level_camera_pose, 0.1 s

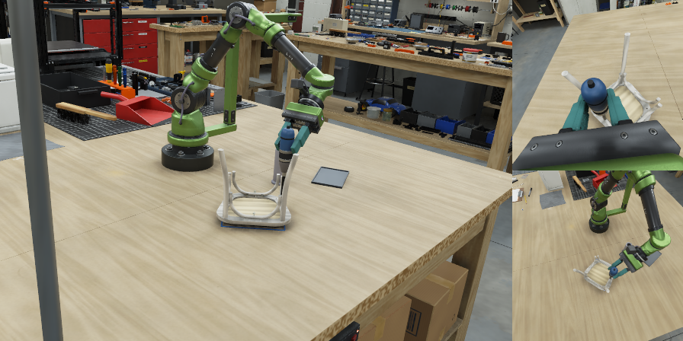R 103 399 1216, -42 59 -69, -85 0 52, 35. Camera 596, 2 36 93, 100 -6 0
R526600554458559431415500552035

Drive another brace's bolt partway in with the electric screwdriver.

R526601554458559431415500552025
